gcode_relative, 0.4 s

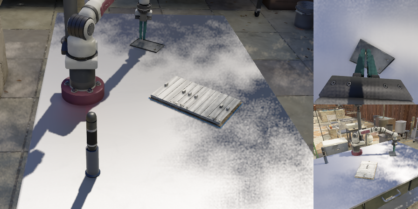R 282 484 31, 0 0 -100, 99 -14 0, 6. Camera 69 -1439 925, 13 82 -56, 99 -12 7

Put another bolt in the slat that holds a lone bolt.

G91 G1 X-4.6 Y-7.1 Z0.0 A0.0 B0.4 C25.8 S0.0
